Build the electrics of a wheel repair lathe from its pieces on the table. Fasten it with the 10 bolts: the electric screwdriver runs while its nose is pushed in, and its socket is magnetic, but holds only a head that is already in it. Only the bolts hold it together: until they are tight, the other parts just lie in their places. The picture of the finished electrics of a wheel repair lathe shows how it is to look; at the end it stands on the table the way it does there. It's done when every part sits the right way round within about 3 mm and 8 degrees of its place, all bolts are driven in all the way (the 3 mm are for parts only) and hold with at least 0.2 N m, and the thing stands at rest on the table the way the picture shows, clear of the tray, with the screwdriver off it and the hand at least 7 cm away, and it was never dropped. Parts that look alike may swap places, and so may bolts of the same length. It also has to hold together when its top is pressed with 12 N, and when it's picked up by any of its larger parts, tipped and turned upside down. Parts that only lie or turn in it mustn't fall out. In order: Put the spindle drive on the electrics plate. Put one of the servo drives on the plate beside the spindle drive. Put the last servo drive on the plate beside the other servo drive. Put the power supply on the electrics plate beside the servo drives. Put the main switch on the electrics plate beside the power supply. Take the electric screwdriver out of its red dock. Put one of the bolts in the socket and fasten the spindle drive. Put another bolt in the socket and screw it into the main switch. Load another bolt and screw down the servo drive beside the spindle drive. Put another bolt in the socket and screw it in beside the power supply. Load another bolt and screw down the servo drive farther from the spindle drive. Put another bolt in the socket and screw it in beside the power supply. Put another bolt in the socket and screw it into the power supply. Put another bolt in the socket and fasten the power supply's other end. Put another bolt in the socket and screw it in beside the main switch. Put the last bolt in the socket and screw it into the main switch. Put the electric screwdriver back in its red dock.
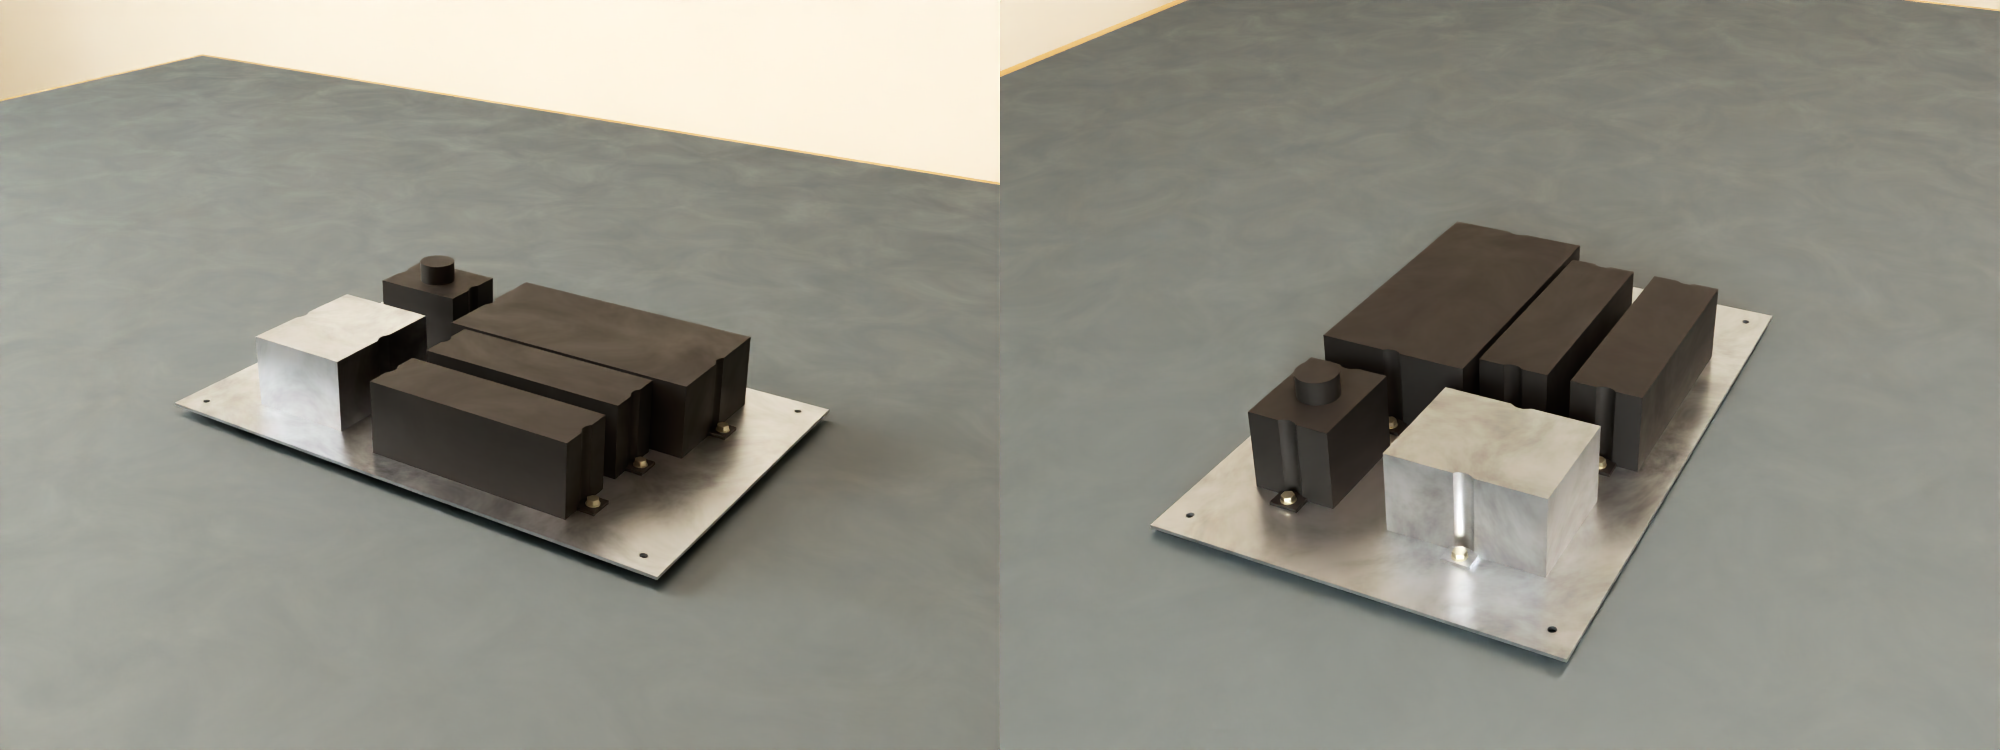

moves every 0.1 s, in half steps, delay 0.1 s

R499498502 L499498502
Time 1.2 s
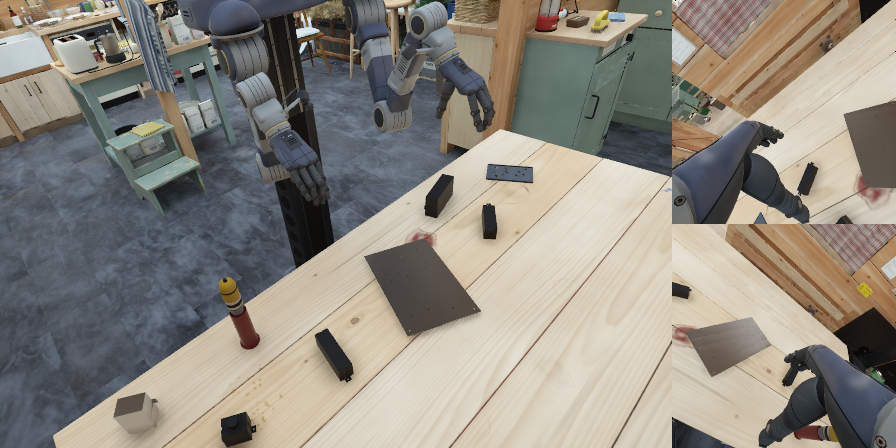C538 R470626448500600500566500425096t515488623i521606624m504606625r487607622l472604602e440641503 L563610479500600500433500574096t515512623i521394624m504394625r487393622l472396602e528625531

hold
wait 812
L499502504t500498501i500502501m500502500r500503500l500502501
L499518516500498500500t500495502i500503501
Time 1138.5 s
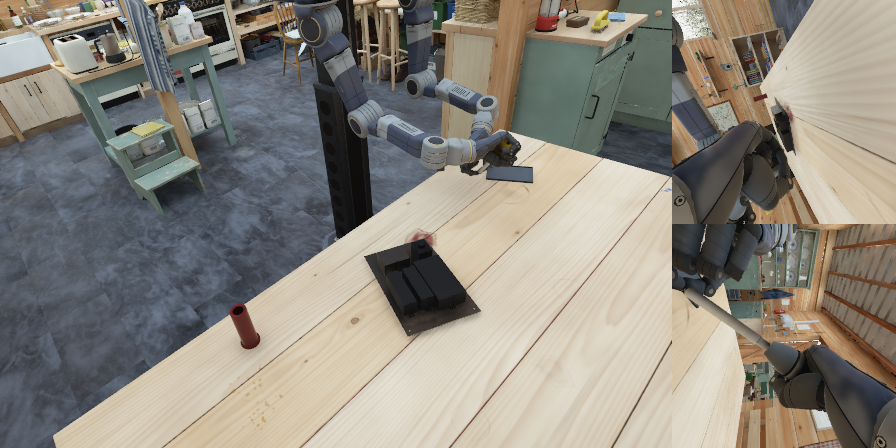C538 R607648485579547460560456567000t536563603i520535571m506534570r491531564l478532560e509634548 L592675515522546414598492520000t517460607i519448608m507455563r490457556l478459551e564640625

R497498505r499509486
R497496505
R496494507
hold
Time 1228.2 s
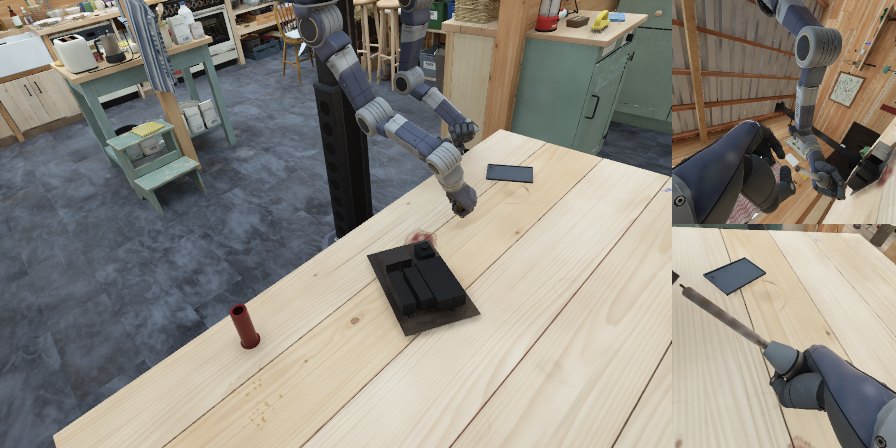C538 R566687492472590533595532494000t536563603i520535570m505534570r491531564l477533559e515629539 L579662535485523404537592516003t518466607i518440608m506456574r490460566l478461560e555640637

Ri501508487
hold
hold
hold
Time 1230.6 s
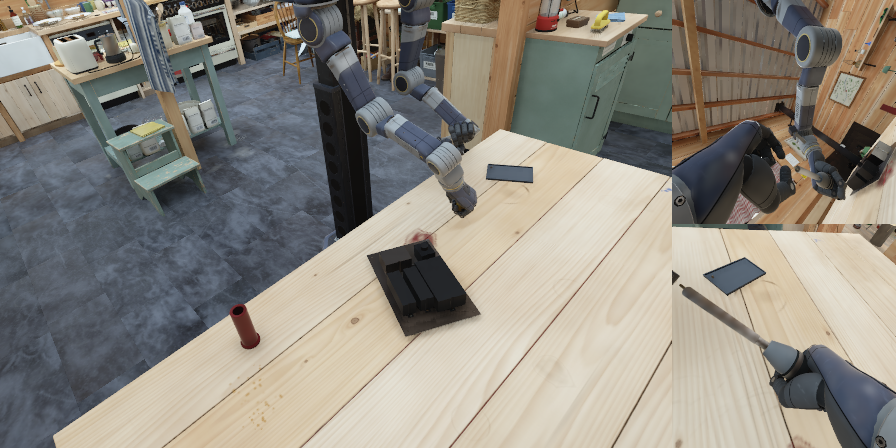C538 R566687492472590533595532494000t536563603i520535570m505534570r491531564l477533559e515629539 L579662535485523404537592516003t518466607i518440608m506456574r490460566l478461560e555640637

hold
hold
hold
hold
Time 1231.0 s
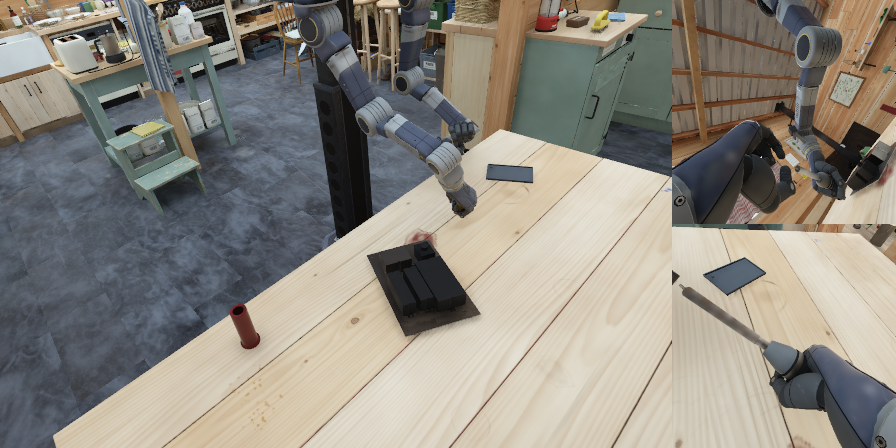C538 R566687492472590533595532494000t536563603i520535570m505534570r491531564l477533559e515629539 L579662535485523404537592516003t518466607i518440608m506456574r490460566l478461560e555640637

hold
hold
hold
Rm500510490
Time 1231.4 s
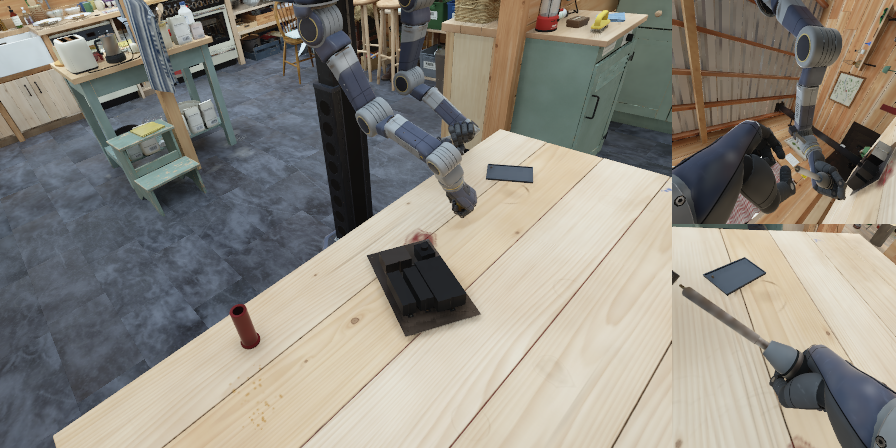C538 R566687492472590533595532494000t536563603i520535570m505534570r491531564l477533559e515629539 L579662535485523404537592516003t518466607i518440608m506456574r490460566l478461560e555640637

hold
hold
Rr499509484
hold
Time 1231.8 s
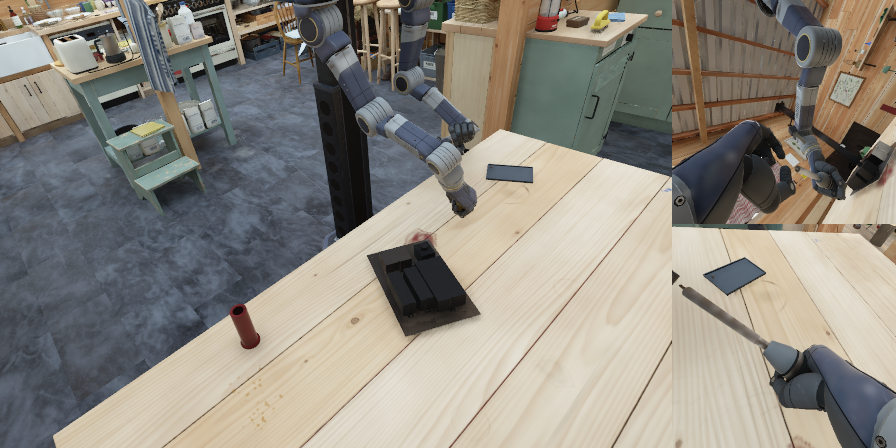C538 R566687492472590533595532494000t536563603i520536570m505534570r491531564l477533559e515629539 L579662535485523404537592516003t518466607i518440608m506456574r490460566l478461560e555640637

hold
hold
hold
Rm501510491
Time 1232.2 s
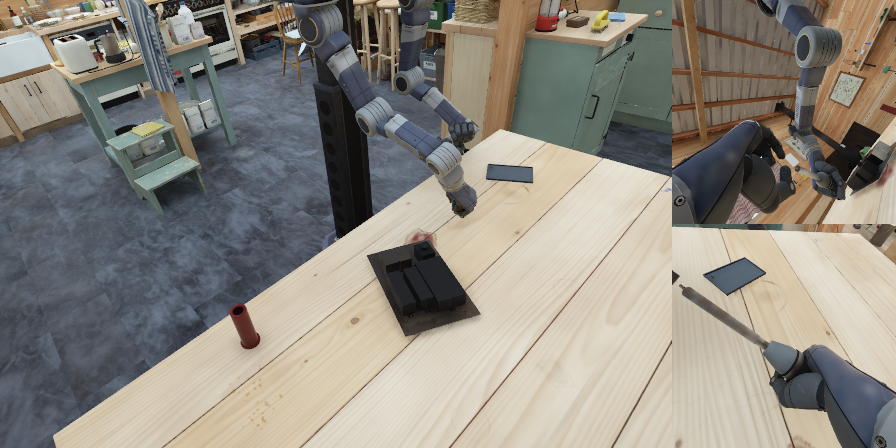C538 R566687492472590533595532494000t536563603i520535570m505534570r491531564l477533559e515629539 L579662535485523404537592516003t518466607i518440608m506456574r490460566l478461560e555640637

Rr500509484
hold
hold
hold
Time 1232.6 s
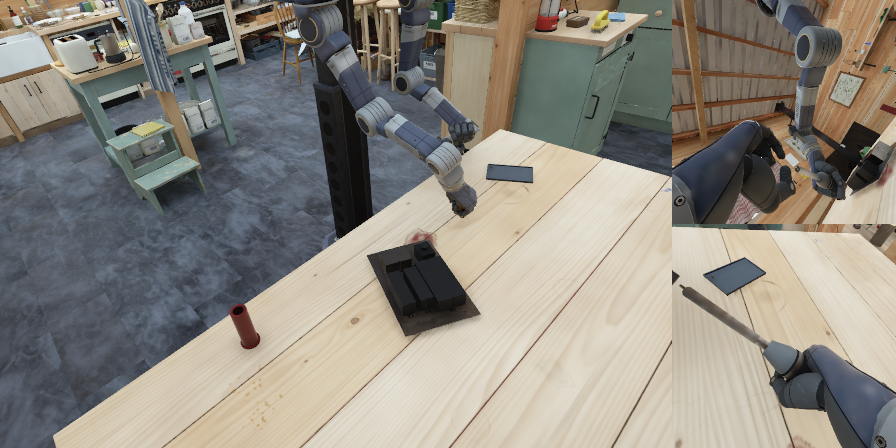C538 R566687492472590533595532494000t536563603i520536570m506534570r491531564l477533559e515629539 L579662535485523404537592516003t518466607i518440608m506456574r490460566l478461560e555640637

Rm500510490
hold
hold
hold
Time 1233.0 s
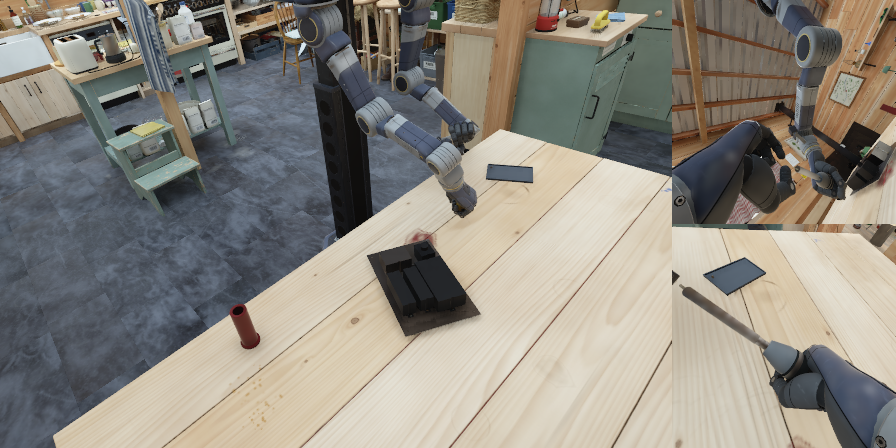C538 R566687492472590533595532494000t536563603i520536570m506534570r491531564l477533559e515629539 L579662535485523404537592516003t518466607i518440608m506456574r490460566l478461560e555640637

hold
Rm499510490
hold
hold
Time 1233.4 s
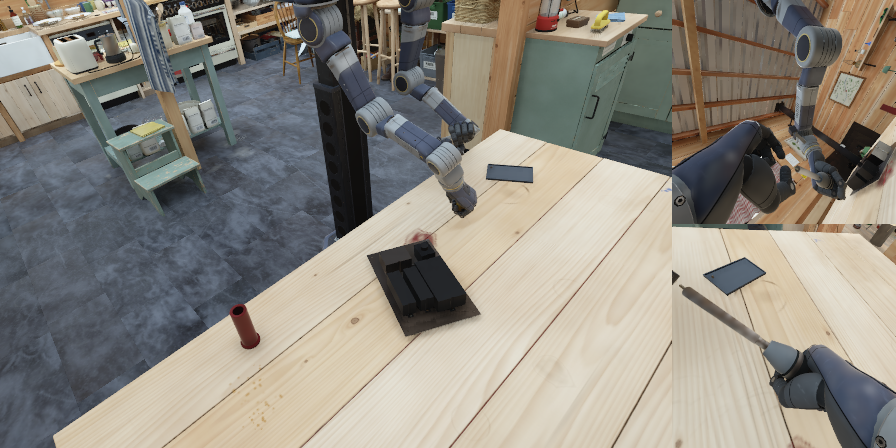C538 R566687492472590533595532494000t536563603i520535570m505534570r491531564l477533559e515629539 L579662535485523404537592516003t518466607i518440608m506456574r490460566l478461560e555640637

hold
hold
hold
hold
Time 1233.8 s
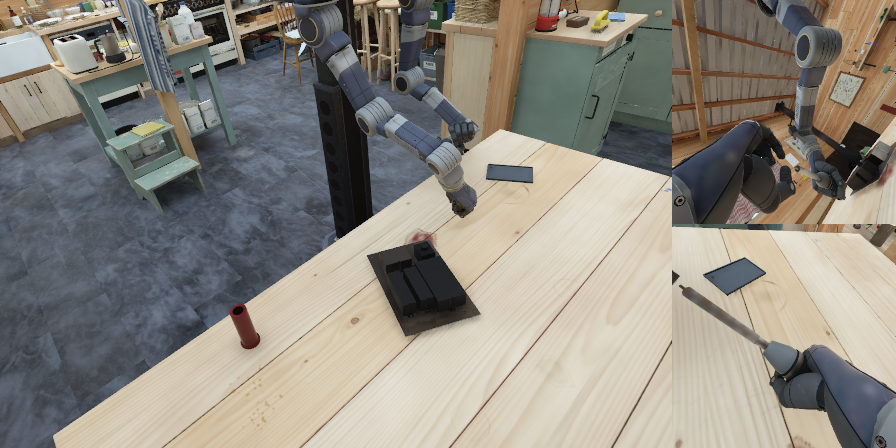C538 R566687492472590533595532494000t536563603i520535570m505534570r491531564l477533559e515629539 L579662535485523404537592516003t518466607i518440608m506456574r490460566l478461560e555640637

hold
hold
hold
Rm500510490
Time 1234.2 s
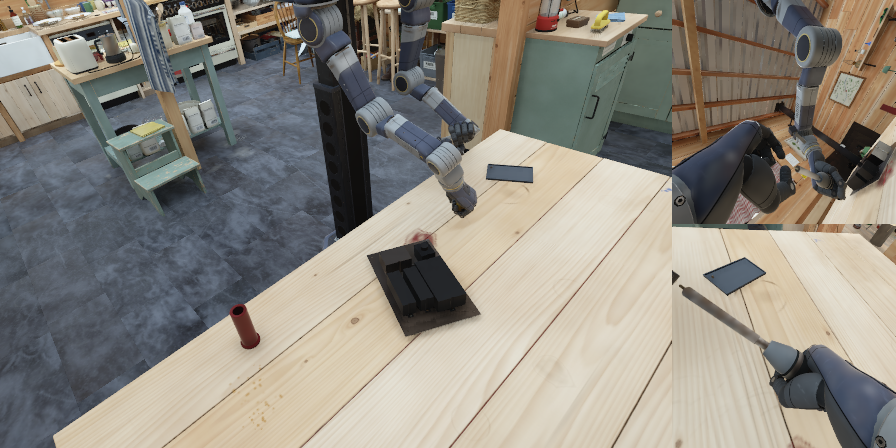C538 R566687492472590533595532494000t536563603i520535570m505534570r491531564l477533559e515629539 L579662535485523404537592516003t518466607i518440608m506456574r490460566l478461560e555640637

hold
hold
hold
hold
